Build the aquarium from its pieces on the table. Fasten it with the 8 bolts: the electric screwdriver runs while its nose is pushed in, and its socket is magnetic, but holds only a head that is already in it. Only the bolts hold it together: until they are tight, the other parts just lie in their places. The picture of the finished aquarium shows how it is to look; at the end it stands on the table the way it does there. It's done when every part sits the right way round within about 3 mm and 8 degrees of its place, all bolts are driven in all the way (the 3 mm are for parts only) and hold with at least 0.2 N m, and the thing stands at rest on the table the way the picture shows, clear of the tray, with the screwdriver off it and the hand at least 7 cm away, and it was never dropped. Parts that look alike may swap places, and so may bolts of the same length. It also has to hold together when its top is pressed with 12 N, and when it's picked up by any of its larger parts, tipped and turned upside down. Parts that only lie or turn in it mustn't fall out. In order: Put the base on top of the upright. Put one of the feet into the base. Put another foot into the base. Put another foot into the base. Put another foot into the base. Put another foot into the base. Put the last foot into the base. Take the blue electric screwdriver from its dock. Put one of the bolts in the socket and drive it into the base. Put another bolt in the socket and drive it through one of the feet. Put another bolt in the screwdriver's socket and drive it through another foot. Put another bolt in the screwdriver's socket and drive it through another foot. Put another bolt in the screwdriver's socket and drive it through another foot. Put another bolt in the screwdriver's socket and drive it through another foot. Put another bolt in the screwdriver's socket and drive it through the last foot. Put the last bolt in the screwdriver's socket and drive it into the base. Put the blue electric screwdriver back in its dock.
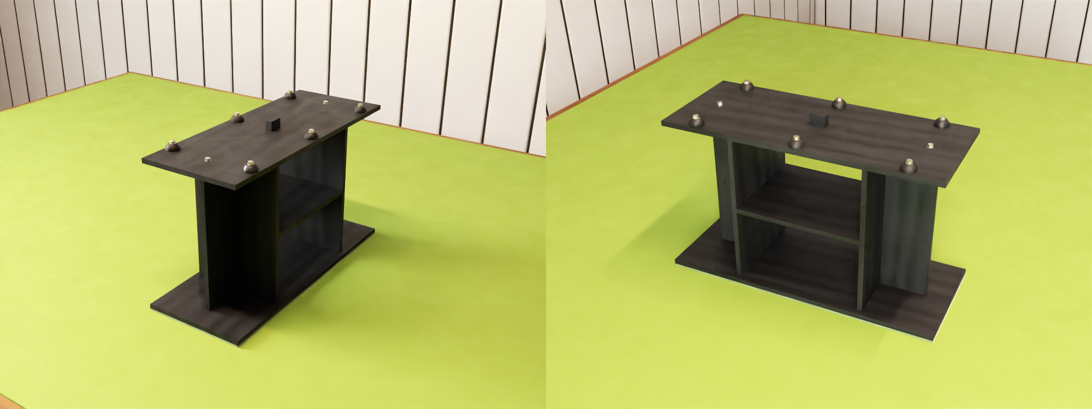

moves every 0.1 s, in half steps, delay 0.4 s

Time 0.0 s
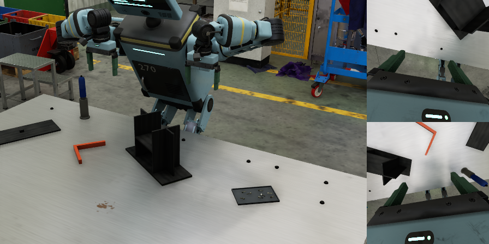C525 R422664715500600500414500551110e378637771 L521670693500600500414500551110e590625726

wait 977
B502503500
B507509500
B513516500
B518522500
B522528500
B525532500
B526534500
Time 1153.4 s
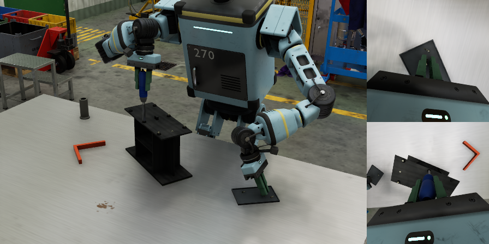C525 R466661663494599487409500541029e429643726 L574737610539590480453500412009e622666647

hold
hold
hold
hold
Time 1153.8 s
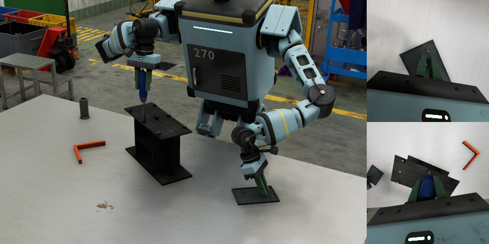C525 R466662663494599487409500542029e429643726 L574737610539590479453500412009e622666647

hold
hold
hold
hold
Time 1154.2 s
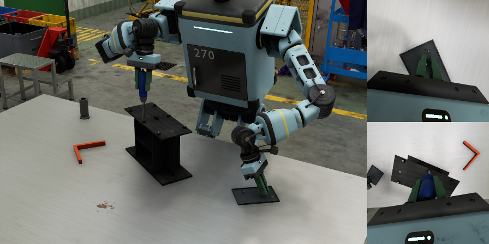C525 R466662663494599487409500542029e429643726 L574737610539590479453500412009e622666647

hold
hold
hold
hold
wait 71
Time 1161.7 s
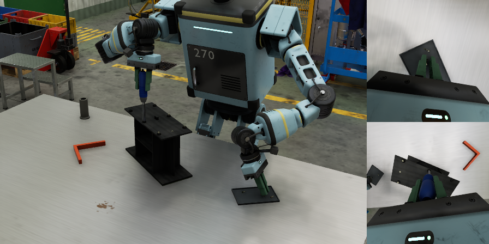C525 R466662663494599487409500542029e429643726 L574737610539590479453500412009e622666647

hold
hold
hold
hold
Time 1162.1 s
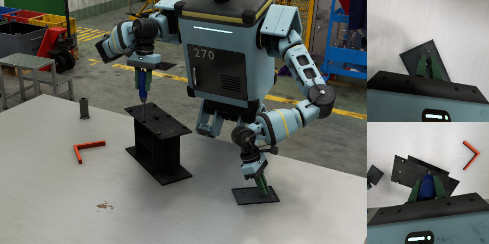C525 R466662663494599487409500542029e429643726 L574737610539590479453500412009e622666647

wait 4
L498504500
L498506500
L500506500
L500506498
L500506498
L498506500
L500506500
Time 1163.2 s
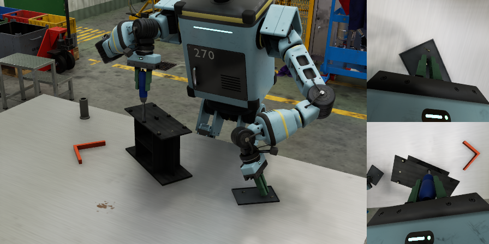C525 R466662663494599487409500542029e429643726 L574738610539590479453500412009e622666647

L500506500
L500504500
L498504500
L498506500
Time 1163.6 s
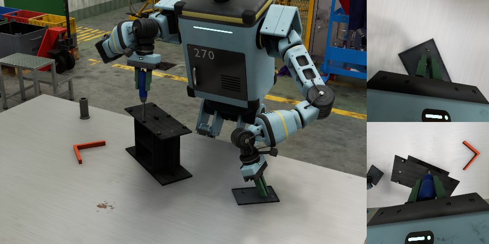C525 R466662663494599487409500542029e429643726 L574739610539590479453500412009e622667647

L500500500
hold
hold
hold
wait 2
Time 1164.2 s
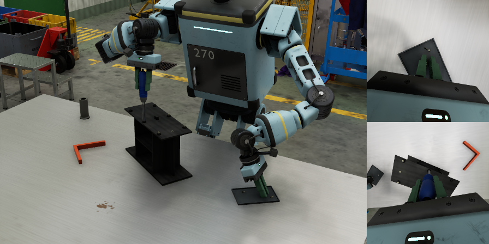C525 R466662663494599487409500542029e429643726 L574740610539590479453500412009e622667647

L500500498500500500497
R500512500
L500500500500500500497
hold
L500502500
hold
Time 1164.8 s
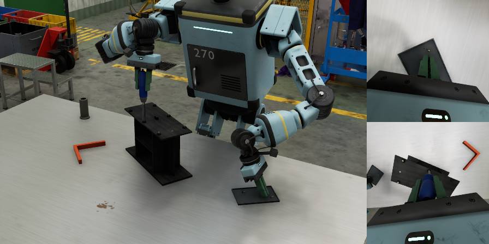C525 R466662663494599487409500542029e429643726 L574740610539590479453500412003e622667647

hold
L498502498500500500504
hold
hold
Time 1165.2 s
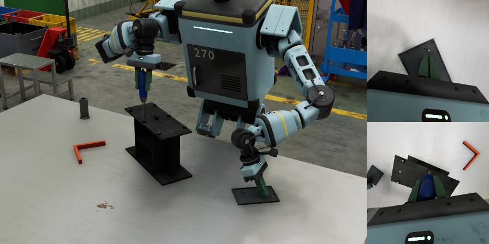C525 R466662663494599487409500542029e429643726 L574740610539590479453500412001e622667647

hold
hold
hold
R500510498
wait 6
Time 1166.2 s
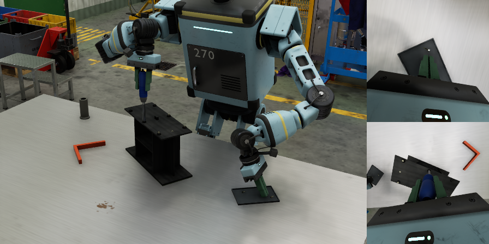C525 R466662663494599488409500542029e429643726 L574740610539590479453500412002e621667647

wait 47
L500494500
L500474500
L494450501500500502500
L479428508506500509500
L461420520511500516500
L443426532515500525500e506476491
R500512500 L430434538518500531500
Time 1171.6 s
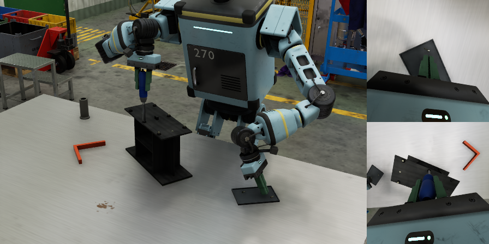C525 R466662663494599488409500542029e429643726 L573734610538590479452500412002e623665647

L425438542519500535500
L421440542520502537500
L421440542522502536500
L421438542521500535500
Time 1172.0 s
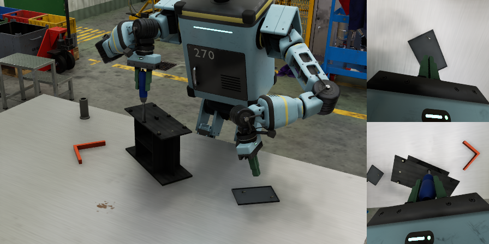C525 R466662663494599487409500542029e429643726 L562718617522597489452500412002e624660645

L421436544521500535500e484496493
L421438544519502535500
L417442545520502537500
L412452548522502536500
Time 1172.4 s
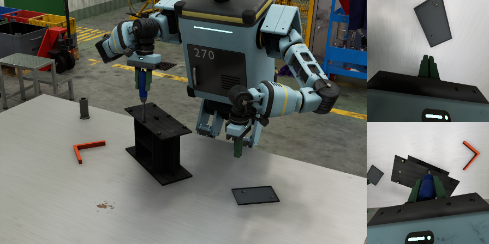C525 R466662663494599487409500542029e429643726 L545705626495600503451501413002e622660644

L408464551522500536500
L407474553522500536500
L407480553521502535500
L405482554519502535500
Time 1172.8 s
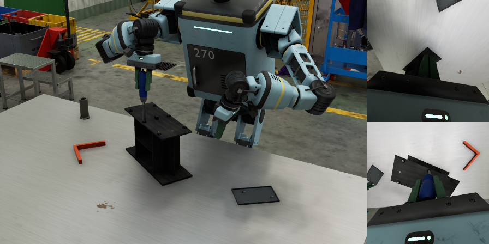C525 R466662663494599487409500542029e429643726 L527692636469593518450500413002e617662643

R500510498 L405482554520500537500
L408484551519500535500e457538521
L408492551519500533500
R500510500 L417502545516500527500
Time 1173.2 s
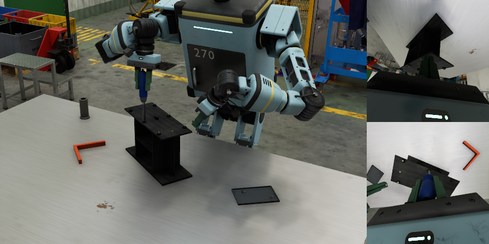C525 R466662663494599487409500542029e429643726 L507687648447578532449501414002e607670646

L438516535509500516500
L461524520
L478522511
L487516507500500500500
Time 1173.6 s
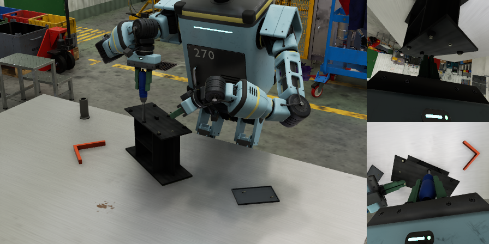C525 R466662663494599488409500542029e430643726 L490685658432561541449500414002e600676649

L493512505
L496508503
L498504500
L498502498
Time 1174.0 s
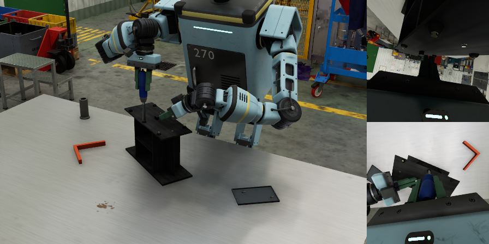C525 R466662663494599487409500542029e429643726 L482689662429556542449500414002e593681653

hold
L500502500
hold
hold
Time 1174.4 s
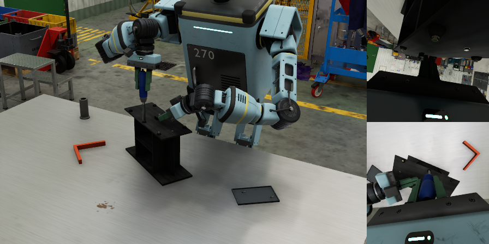C525 R466662663494599487409500542029e429643726 L481690663429556542449500414002e592681654

hold
L498504498
L498510498
L498514498
L498514498
L498512500
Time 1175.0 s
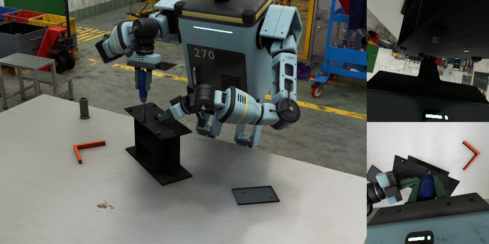C525 R466662663494599487409500542029e429643726 L481690663429556542449500414002e592682654

hold
hold
hold
R500512498
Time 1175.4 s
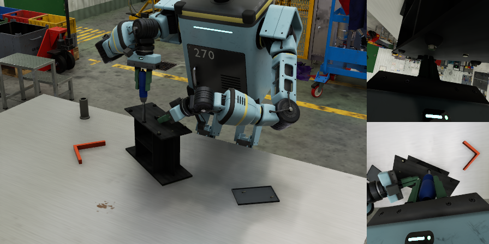C525 R466662663494599487409500542029e429643726 L481692663429556542449500414002e593682655

L498512500
R500510498
hold
hold
L498510500
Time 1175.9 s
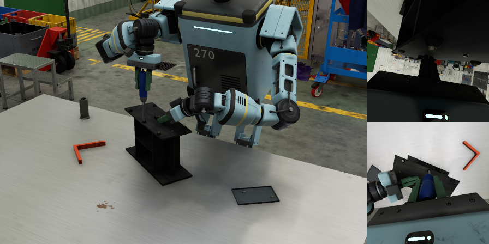C525 R466662663494599487409500542029e429643726 L481692663428555542449500414002e593682655

hold
hold
hold
hold
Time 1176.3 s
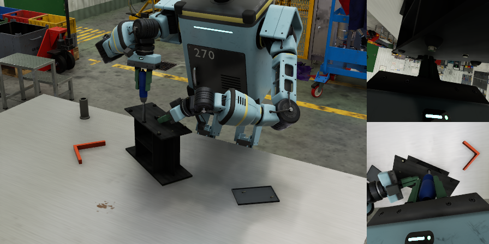C525 R466662663494599488409499542029e430643726 L481692663428555542449500414002e593682655

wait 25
R498504500
R498486498e492480502
R507466496e491452498
R534450495e501428485
R556446493e512418479
R558468493e516436480 L500510500
R546488495e514458487
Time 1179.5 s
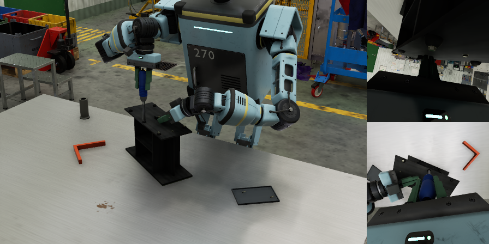C525 R466660663494599488409500542029e429641726 L481692663429556543449500414002e593683655

R526506499500500498500e505480495 L500512500
R512510500e500488502
R504510501 Le497508507
R500508500e497488505
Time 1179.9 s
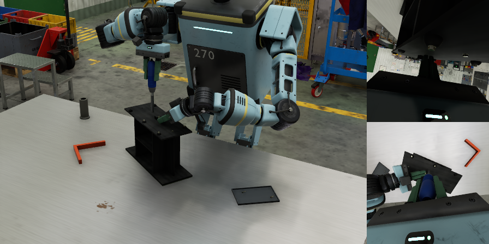C525 R477651661494599488409500542029e432624721 L480692663429556542449500414002e592682655

hold
R498500498e497482505
hold
R500500500
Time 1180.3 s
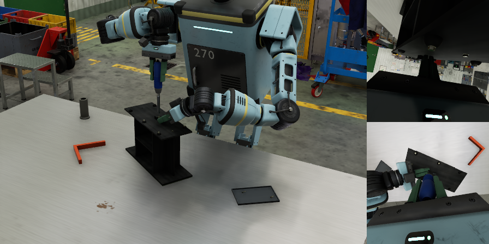C525 R479653662495599487409500542029e431623721 L480692663428555543449500414002e592683656

hold
hold
hold
hold
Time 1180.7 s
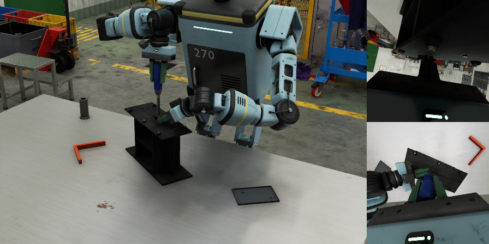C525 R479654662495599488409500542029e431620722 L480692663428555543449500414002e592683656

Re505524493
Re510546488
Re513554485
Re518550486
Re518546486
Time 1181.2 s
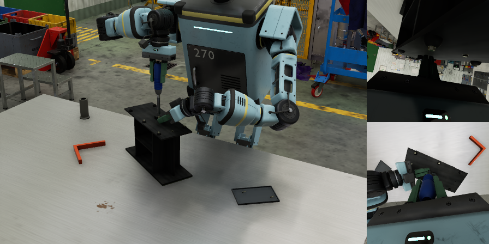C525 R479653662495599487409501542029e431622722 L480692663428555543449500414002e592683656

hold
hold
hold
hold
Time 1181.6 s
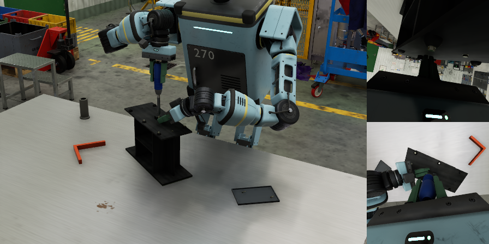C525 R479653662495599487409501542029e434633719 L480692663428555543449500414002e592683656

hold
hold
hold
hold
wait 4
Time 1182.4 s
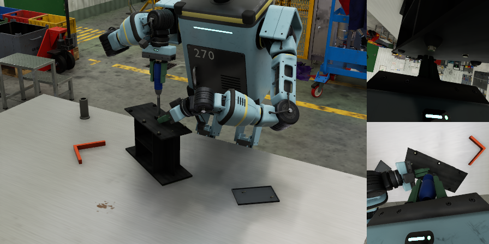C525 R479654662495599487409500542029e435634719 L480692663428555543449500414002e592683656

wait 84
R498500500500502500500
R498504500500510500500
R498506502500520500500
R500506502500524500500
R500506502500522500500
R500504502500512500500
hold
R498500498
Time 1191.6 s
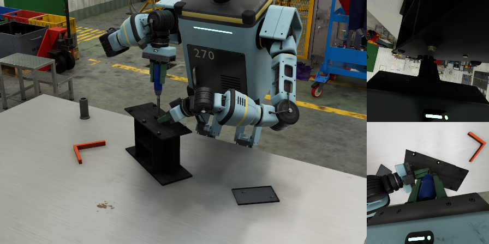C525 R479655662493599488414500551029e435634719 L480692663428555543449500414002e592683656

R498502498
R500504500
hold
R500502498
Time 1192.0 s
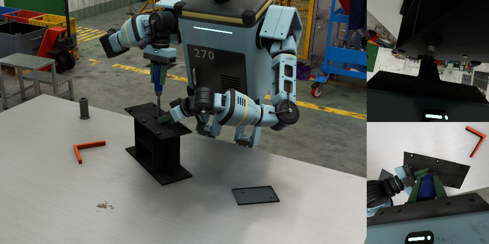C525 R479655663492599488418500557029e435635718 L480692663428555543449500414002e592683656

R498502498
hold
R500502500
hold
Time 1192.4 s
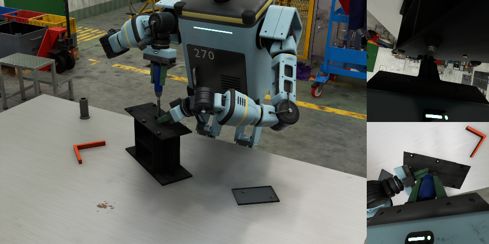C525 R479656663492599488418500557029e435636718 L480692663428555543449500414002e592683656

hold
R500500498
hold
hold
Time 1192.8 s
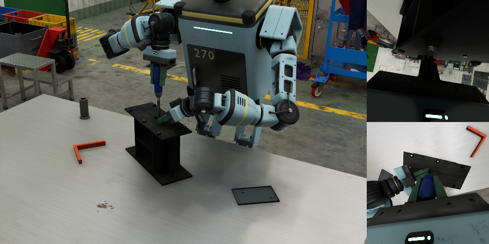C525 R479657662492599488418501557029e435636719 L480692663428555543449500414002e592683656

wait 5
R498500500
hold
hold
hold
hold
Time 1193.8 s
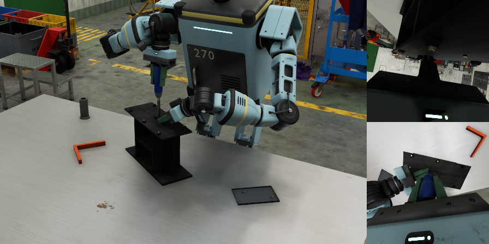C525 R479657662492599488418500557029e435636718 L480692663428555543449500414002e592683656

hold
hold
hold
hold
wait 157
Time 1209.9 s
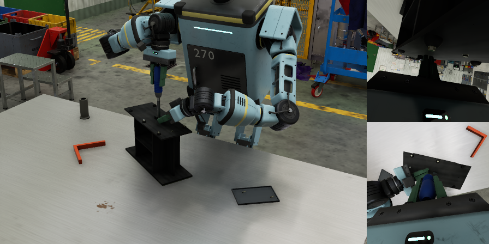C525 R479657662492599488418501557029e435636719 L480692663428555543449500414002e592683656

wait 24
L500510500
L500506500
L500502500
L500500500
L500502500500500500514
L500502500500500500508
hold
hold
R500498500 L502500500
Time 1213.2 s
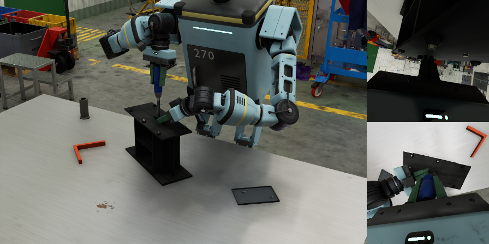C525 R479657662492599488418501557029e435636719 L480692663429556542449500414010e592683655

R501482504e498482500 L513490493
R499466515e491464506 L527476484500504500500
R493468546e467452529 L543468479497520496500
R489484578e445448554 L555474477494538489500
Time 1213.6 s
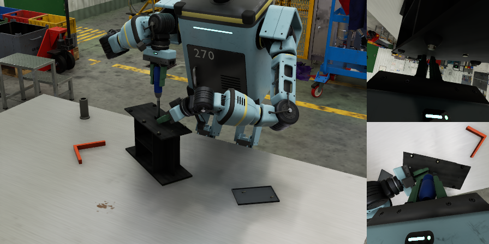C525 R479657662492599488418500557029e435636719 L481692663429556542449500414009e592683655

R484494595e440444567 L559488478487560486500
R485498599502500500500e444440575 L559500480483576485500
R485500599e451438581 L561506478481584485500
R487498596e459440582 L562506475478586490500e445430470
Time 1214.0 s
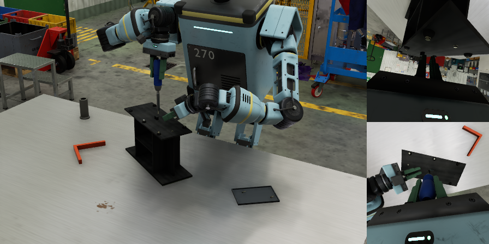C525 R478651672492599488418500557029e428627725 L489687658438560551437500422009e594677651

R490500582 L562508471476588493500e458416465
R493506558e480490543 L561510469476586495500e469406465
R495508534 L560506464476584501500e480404471
R497510515 L557506460475582505500e491410477
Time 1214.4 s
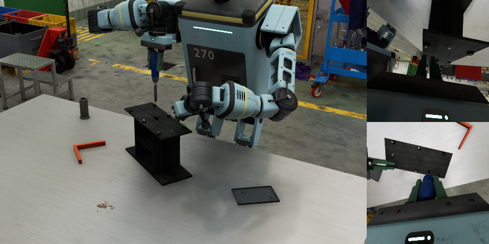C525 R475651692492599488418500557029e417614742 L502687653479572566404499471009e584664643

R499512506 L557508460475584509500e498414480
R500510502 L555506460478586511500e509420484
R500504500 L551504459480584514500e522440487
L547508462485582517500
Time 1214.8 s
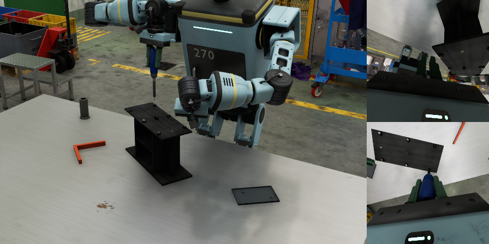C525 R473653701492599488418500557029e414613748 L515688646518584552405500533009e580644637

L545510462488584521500
R502498500 L540512464490584522500
L535520469493584524500e562494496
R500500500 L529528472496584523500
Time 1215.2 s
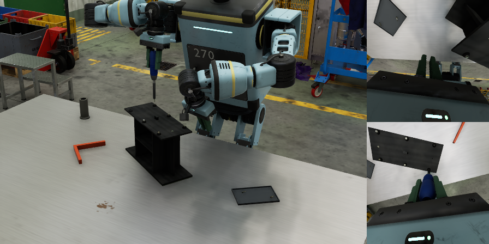C525 R473655701492599489418500557029e414614748 L526690638532592523443500582009e585632634

L526534476501584524500
L522542479505582524500
L523544481509584523500
L523542483513584522500
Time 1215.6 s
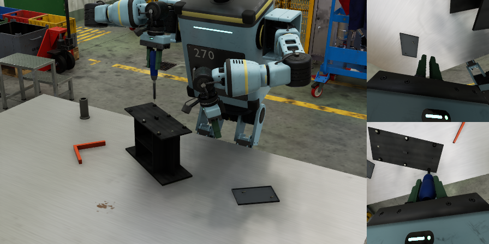C525 R473654701492599489418500557029e414614749 L534694630522598499503500600009e599632633

L525542485516584519500
L526542487518584517500
L526542489521584514500
L530542488522584510500
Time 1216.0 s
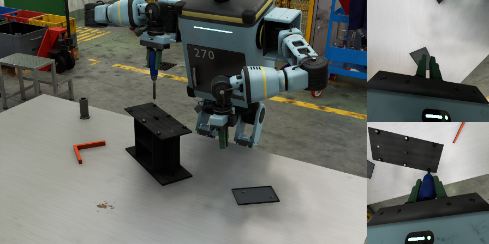C525 R473655701492599489418500557029e414614749 L539703626503600498561499579009e613636635

L532542487524584505500
L532540487523584504500
L534540487524586499500e462514495
L536542487524584495500
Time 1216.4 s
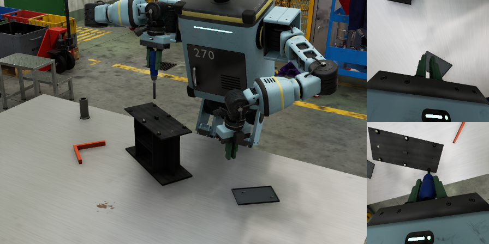C525 R473655701492599489418500557029e414614749 L545712624497599515596499529009e619641637

L536550485521582492500
L536560485520578490500
L524558489513552491500
L511550496505524495500
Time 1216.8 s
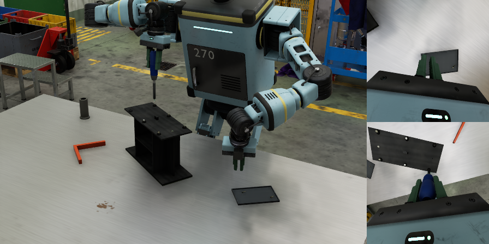C525 R473654701492599489418500557029e414614749 L553721621512594531594499467009e612645636

L504536499
L500524498
L500516498
L500510500
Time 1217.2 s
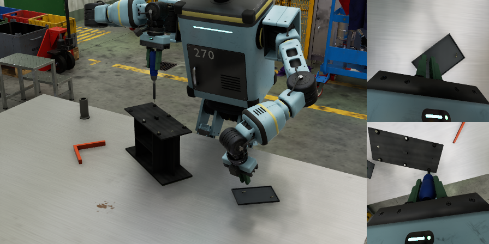C525 R473655701492599489418500557029e414614749 L558733618529590533574500433009e602652637

L500506502
hold
L500502500
hold
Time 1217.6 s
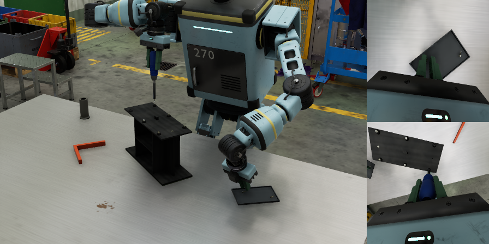C525 R473655701492599489418500557029e414614749 L558737618530590533574500433009e600654638

hold
hold
hold
hold
Re500516490
